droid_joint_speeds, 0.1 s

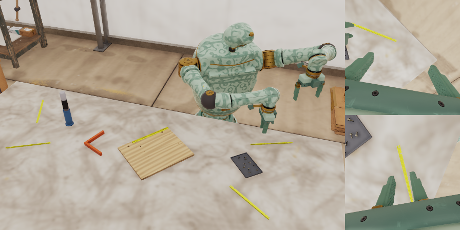R joints 106 -1 -83 81 -133 119 140, 506 70 109, 0 0 -100, -99 16 0, 30. L joints 140 50 -97 99 163 -133 100, 506 268 285, 1 1 -100, 0 100 1, 110. Torso joints 172. Base. Camera 1709 -680 1240, -77 17 -61, 22 98 0

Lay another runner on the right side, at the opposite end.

[-0.24, -0.02, -0.10, -0.06, -0.11, -0.20, 0.06, 0.73, 0.00, 0.00, 0.00, 0.00, 0.00, 0.00, 0.00, 0.00, 0.000, 0.000, 0.000, 0.00]
